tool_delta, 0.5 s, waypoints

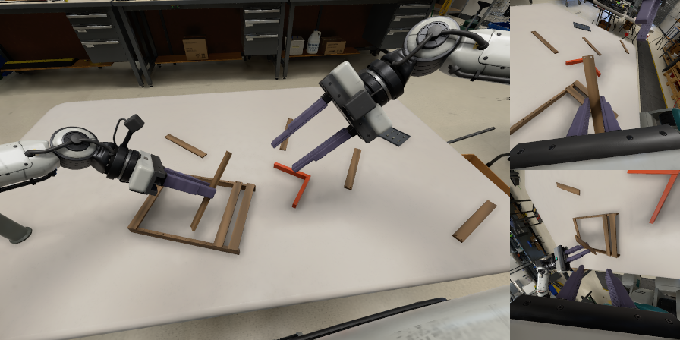R 64 277 293, -73 66 -17, 66 61 -45, 52. L -115 406 301, 76 63 13, 47 -41 -78, 24. Base. Head -13 48. Camera 543, 0 74 67, 100 0 0

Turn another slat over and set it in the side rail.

R506536453455519450500 L479475528530462452476 B500500500
